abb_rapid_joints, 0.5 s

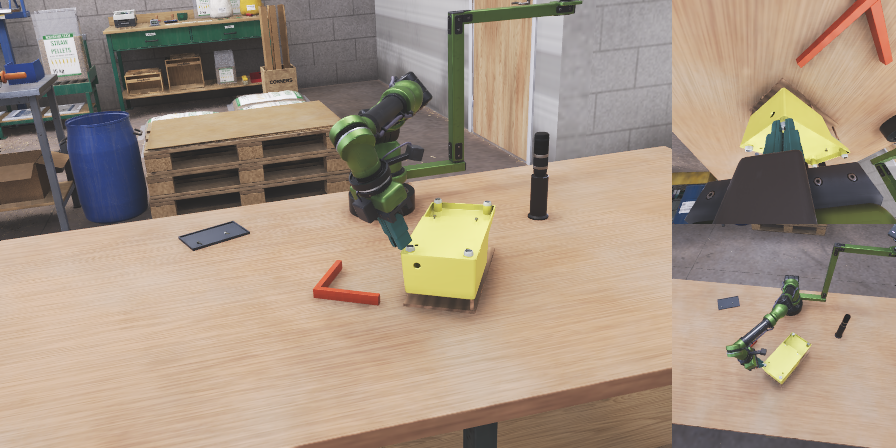R joints -2 64 -59 49 11 137 -21, 509 -108 142, -15 37 -91, -93 -37 0, 6. Camera 1510 -410 604, -91 17 -38, 21 97 -7
MoveAbsJ [-2.0,63.7,-59.1,48.8,10.8,137.4,-20.7], vmax, fine, tool0;
g_MoveTo 6.0;

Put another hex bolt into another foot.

MoveAbsJ [-4.5,63.3,-59.9,52.5,12.7,134.8,-19.9], vmax, fine, tool0;
g_MoveTo 0.0;
